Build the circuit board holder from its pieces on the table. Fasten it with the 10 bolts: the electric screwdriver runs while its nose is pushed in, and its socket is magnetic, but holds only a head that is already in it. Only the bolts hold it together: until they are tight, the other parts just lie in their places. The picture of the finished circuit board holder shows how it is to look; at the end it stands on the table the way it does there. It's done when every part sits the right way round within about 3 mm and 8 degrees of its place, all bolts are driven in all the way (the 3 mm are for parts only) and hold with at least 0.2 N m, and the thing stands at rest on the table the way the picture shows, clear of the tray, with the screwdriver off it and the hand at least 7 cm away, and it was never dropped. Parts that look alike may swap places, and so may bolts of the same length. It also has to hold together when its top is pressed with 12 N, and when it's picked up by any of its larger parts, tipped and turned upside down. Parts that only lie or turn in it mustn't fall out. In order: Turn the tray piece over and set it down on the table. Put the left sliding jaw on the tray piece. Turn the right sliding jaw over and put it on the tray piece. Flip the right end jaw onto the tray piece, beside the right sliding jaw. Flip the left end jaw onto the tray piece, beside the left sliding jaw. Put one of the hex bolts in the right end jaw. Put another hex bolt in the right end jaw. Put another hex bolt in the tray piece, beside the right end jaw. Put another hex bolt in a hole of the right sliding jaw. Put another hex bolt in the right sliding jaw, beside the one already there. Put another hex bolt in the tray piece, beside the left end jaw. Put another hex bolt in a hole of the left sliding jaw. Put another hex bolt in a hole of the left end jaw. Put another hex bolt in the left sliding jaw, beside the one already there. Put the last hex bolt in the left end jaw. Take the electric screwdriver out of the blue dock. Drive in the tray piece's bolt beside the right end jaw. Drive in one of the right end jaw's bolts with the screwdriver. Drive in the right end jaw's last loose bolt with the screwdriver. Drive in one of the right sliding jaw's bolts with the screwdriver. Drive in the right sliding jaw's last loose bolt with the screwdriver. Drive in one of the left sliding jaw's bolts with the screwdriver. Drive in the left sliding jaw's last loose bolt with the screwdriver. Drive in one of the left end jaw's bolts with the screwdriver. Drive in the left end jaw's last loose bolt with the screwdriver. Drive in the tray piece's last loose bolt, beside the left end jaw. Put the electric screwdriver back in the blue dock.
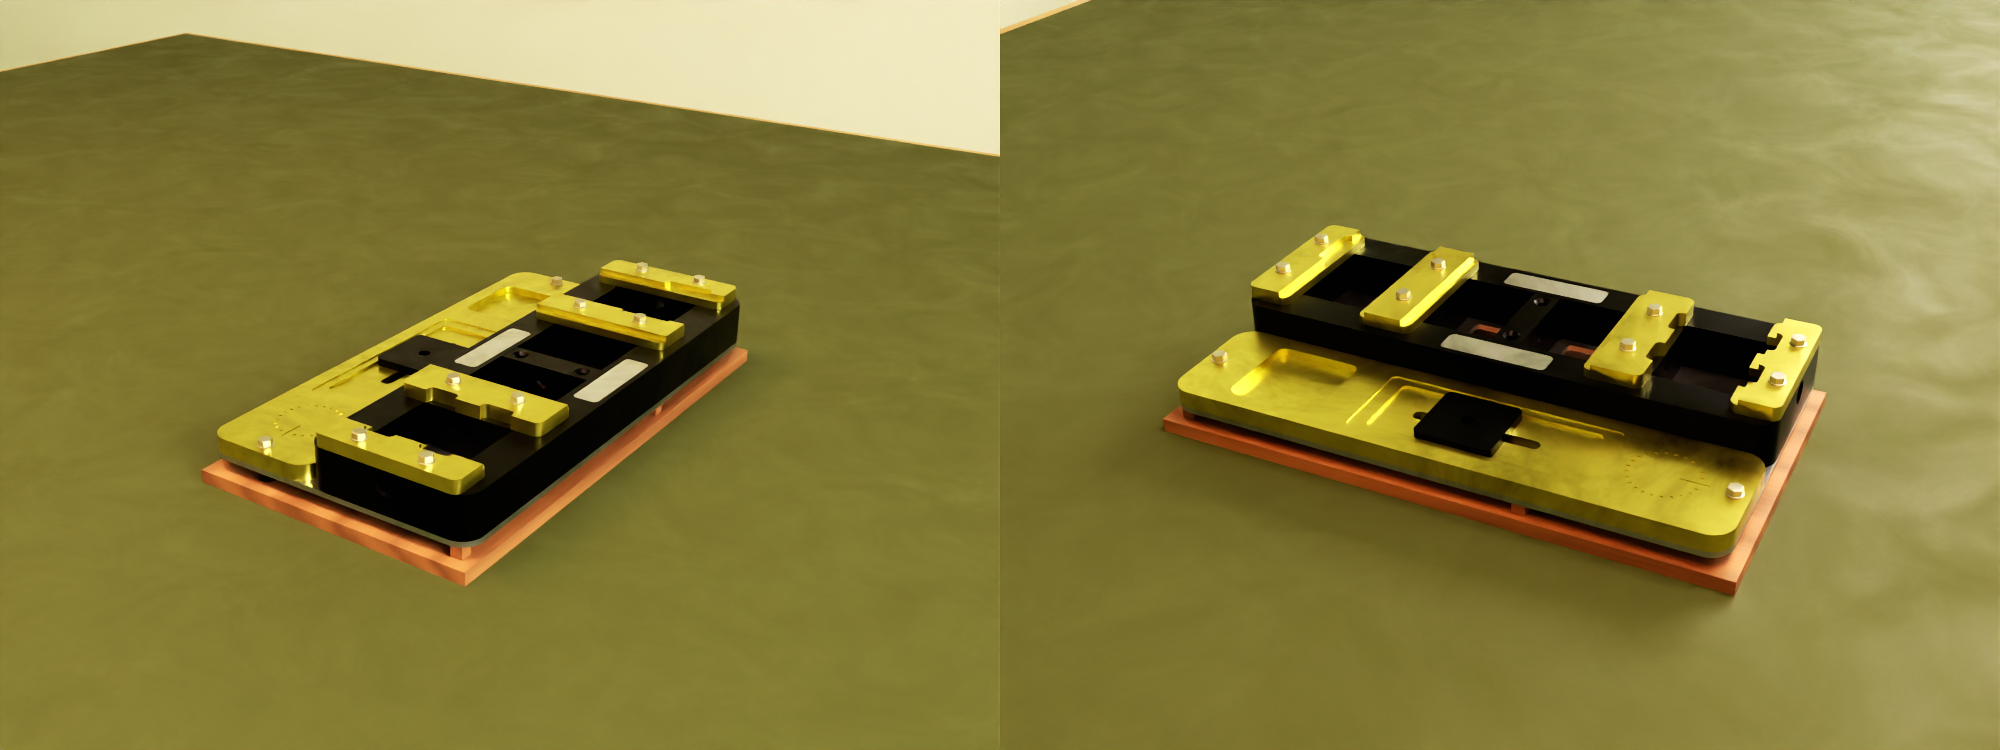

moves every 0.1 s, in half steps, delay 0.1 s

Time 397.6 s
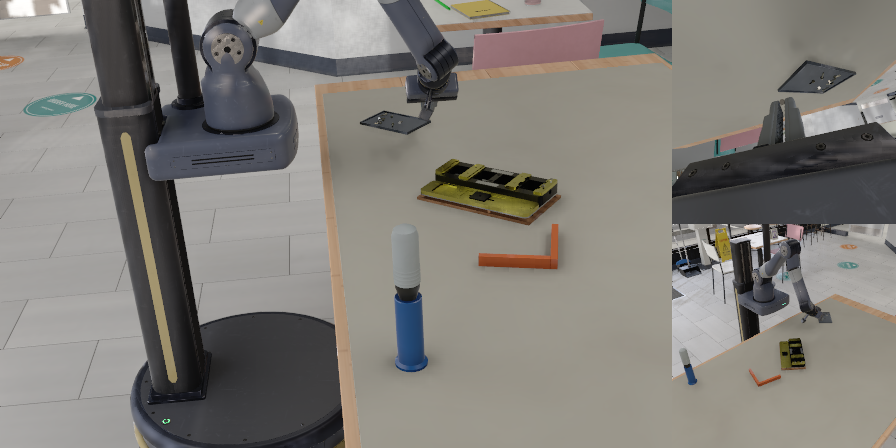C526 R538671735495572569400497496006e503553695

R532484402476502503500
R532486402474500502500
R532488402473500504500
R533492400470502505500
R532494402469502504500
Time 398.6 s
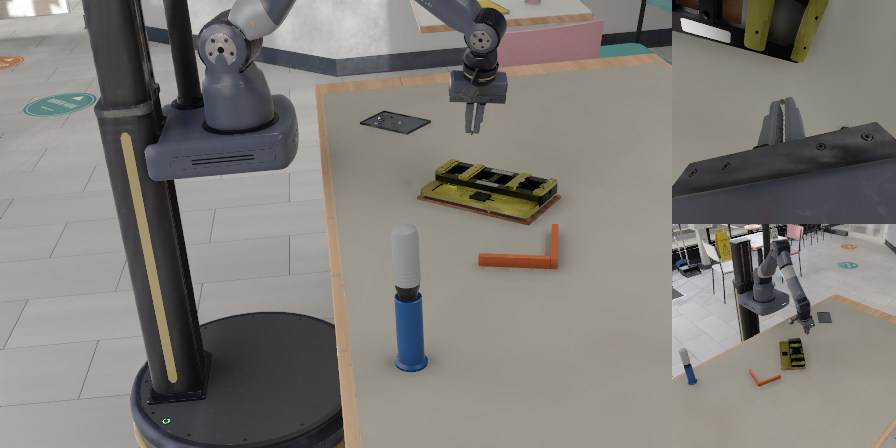C526 R557667681491597521401490506006e501552682

R532504399460508504500
R533504398461508502500
R533506398460508504500
R532510402458510503500
R532514402457510500500
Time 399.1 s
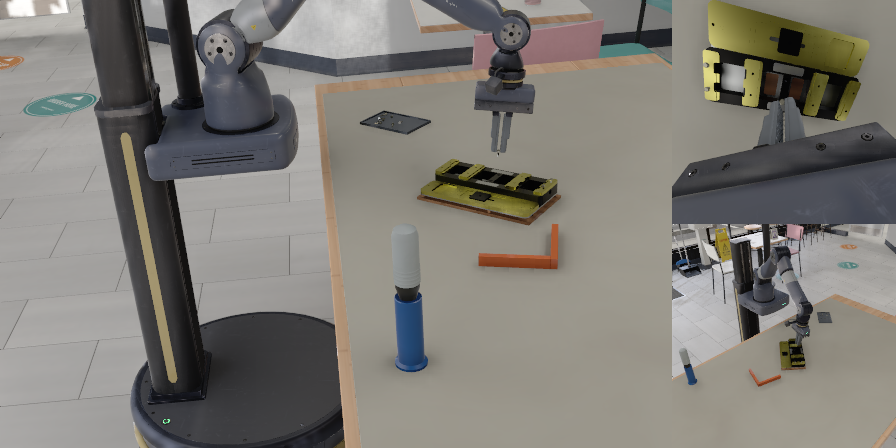C526 R566668653488598485402491518006e507561678

R532518404460510500500
R532524408462510500500
R527528422466508500500
R520532443473506500500
R512532463482504500500
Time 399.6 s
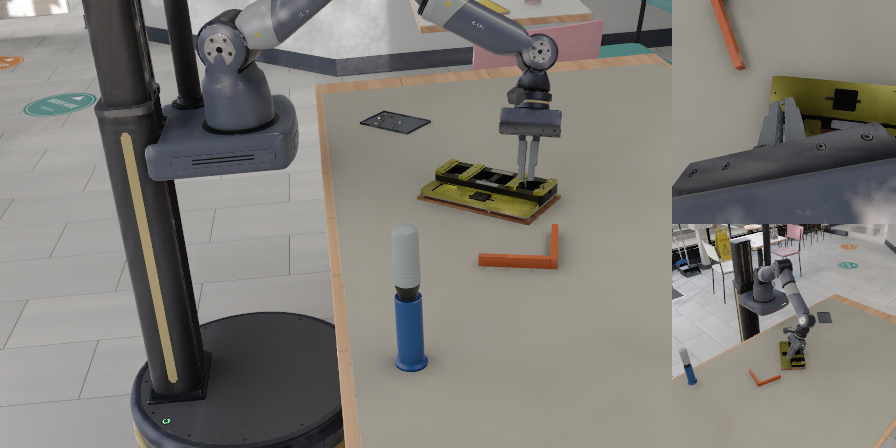C526 R574675630485589456404498529006e515576675

R506528483491502500500
R503520495
R500514500
R499508502
hold
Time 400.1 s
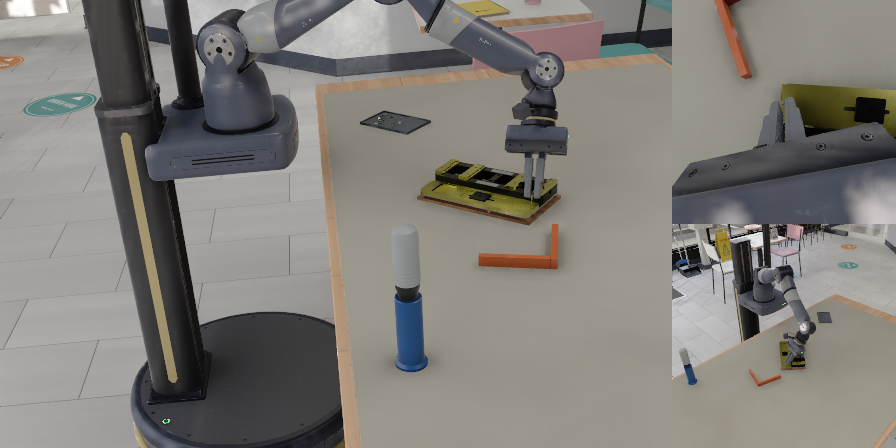C526 R575680628484587453404499530006e517581674

hold
R497500501
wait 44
R497502501
R497504501
R497504501
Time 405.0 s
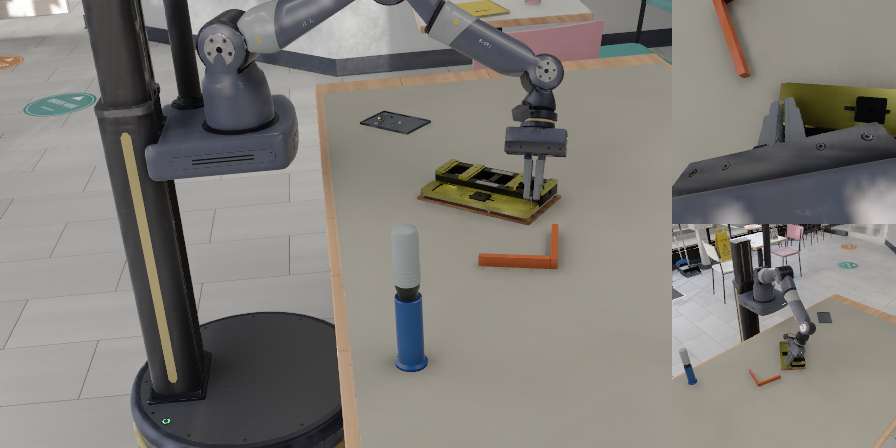C526 R575681628484587453404499529006e517582674

hold
R497502501
hold
R500502500
hold
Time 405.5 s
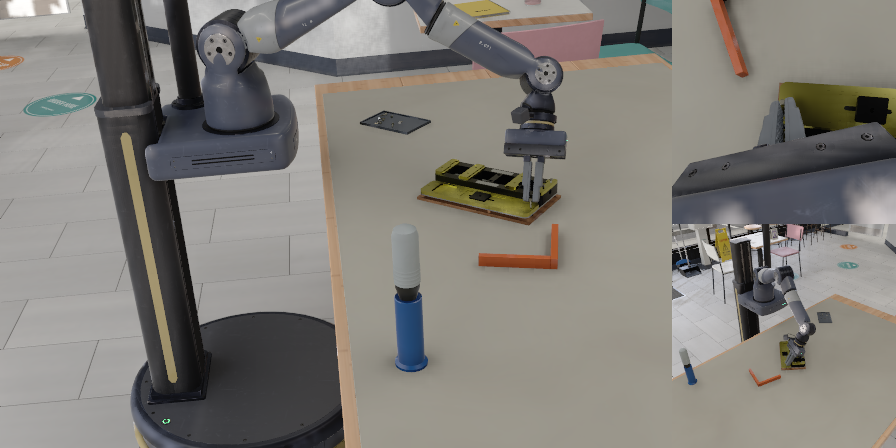C526 R575682628484587453404499529006e517582674

R498500499
R498500499
hold
R497500501
R497500501
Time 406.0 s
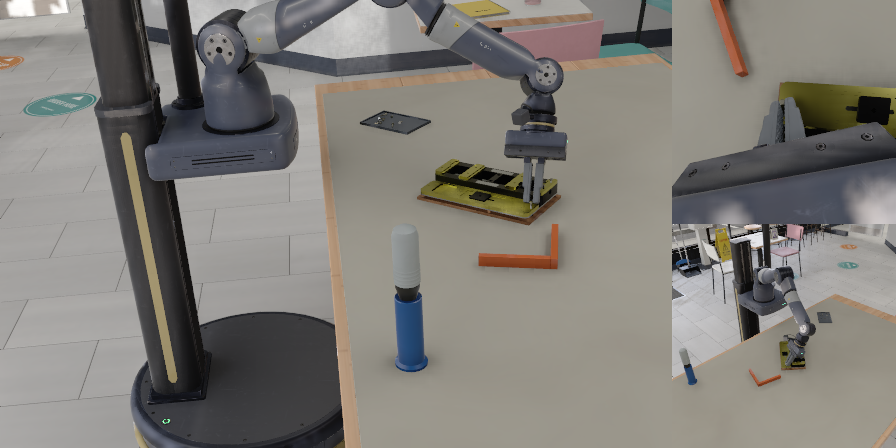C526 R575683628485587453404499529006e517583674

hold
R499502502
hold
hold
hold
hold
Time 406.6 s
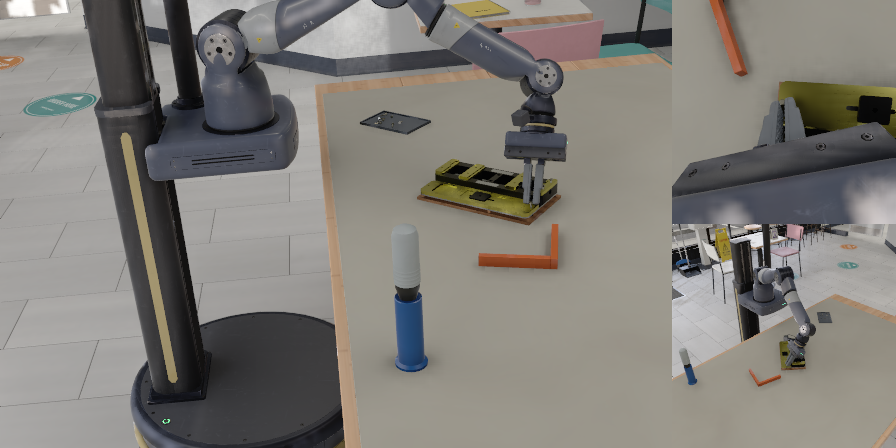C526 R575683628484587453404499529006e518583674

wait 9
R498498499500500500514
R498498499500500500507
hold
hold
hold
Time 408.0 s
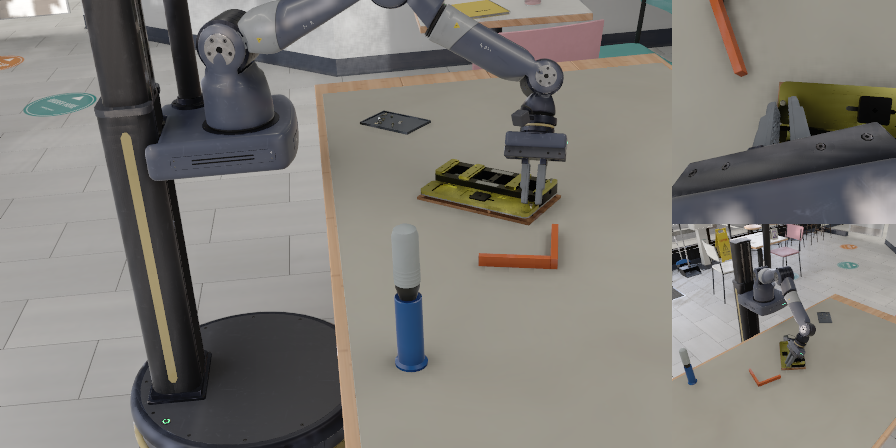C526 R575683628484587453404499529013e518583674

hold
hold
hold
hold
hold
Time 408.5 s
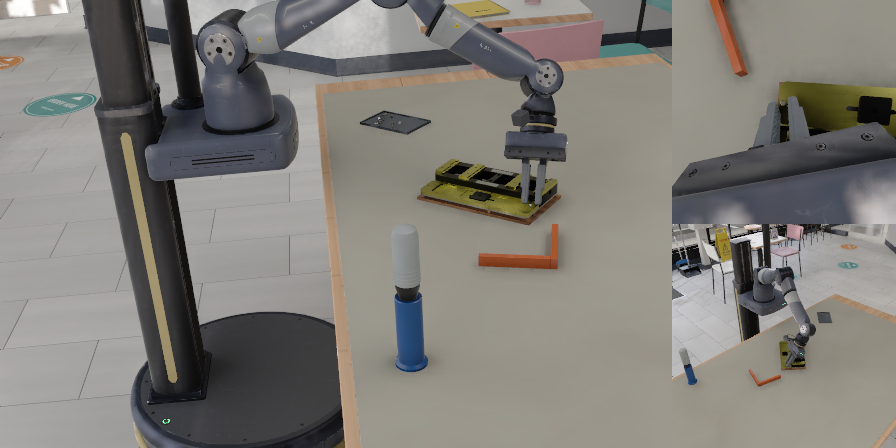C526 R575683628484587453404499529013e518583674

hold
hold
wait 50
R499492502
R499482502500500500504
R495468509503500499500
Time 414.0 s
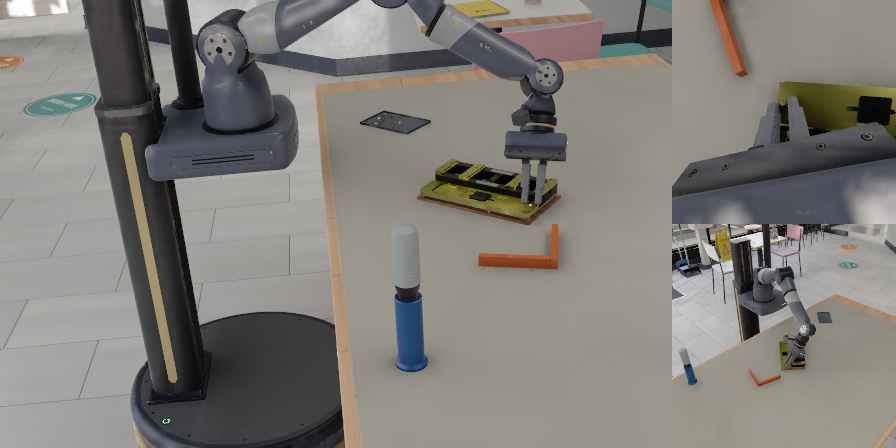C526 R575682628484587453404499529013e517582674

R488458523507500499500
R480456548513498497500
R471460573519498494500
R464466587522498493500
R461474593524498492500
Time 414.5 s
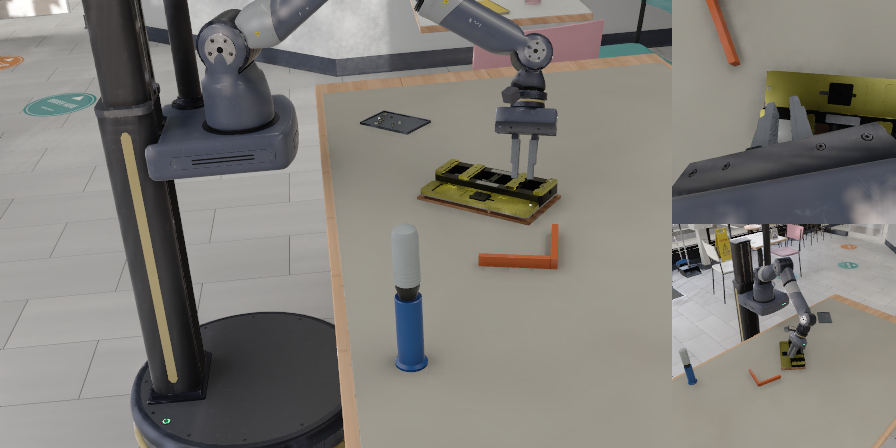C526 R570672641488592463404499528017e510565679

R462482595526498493500
R460486594526498493500
R461488597528498494500
R461490597528498494500
R461494597526498493500
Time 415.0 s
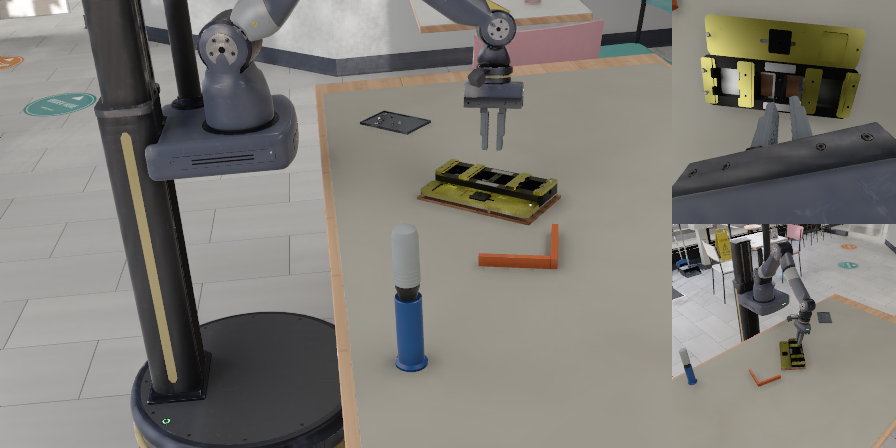C526 R560667667495599485403499525017e501551686

R460494599527498491500
R461496597529498492500
R462498595528498494500
R464500596528498494500
R464498596528498494500
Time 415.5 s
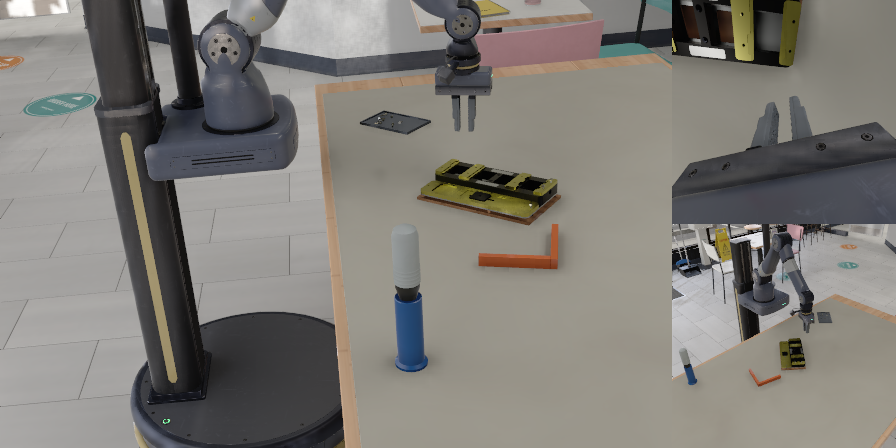C526 R550667694501600510403499523017e493543692

R462500595526498493500
R461502597526498493500
R461504597528498494500
R464504596528498494500
R464504596528498494500
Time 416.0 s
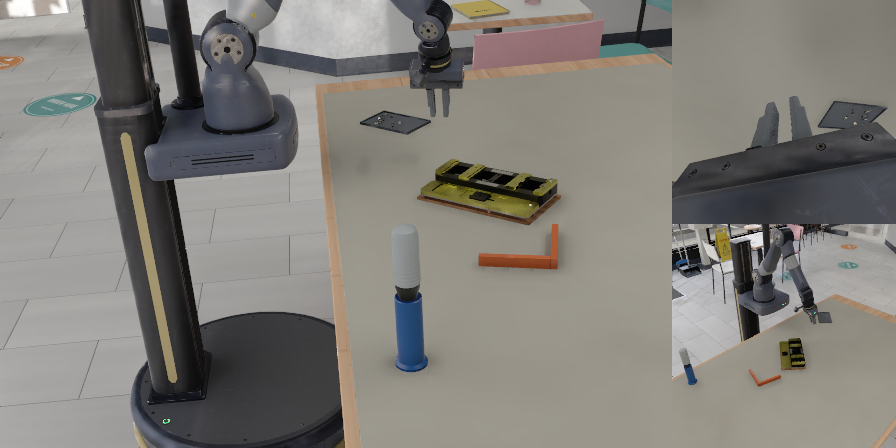C526 R539667720507594533402499521017e490541699

R461506597528498494500
R462510595528498494500
R464512596528498494500
R465514594528498494500
R463516593526498493500
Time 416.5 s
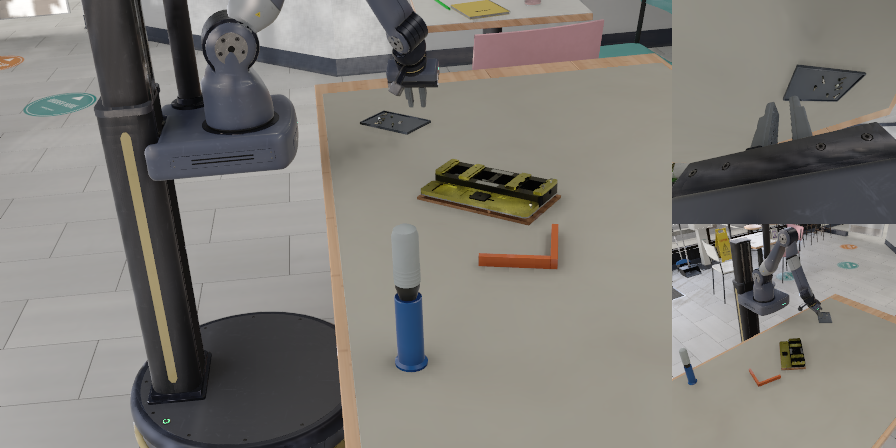C526 R529670747510582556402499519017e492544709

R463520593526498493500
R463524593528498494500
R467530586525498495500
R472534571521498495500
R482534549515498497500
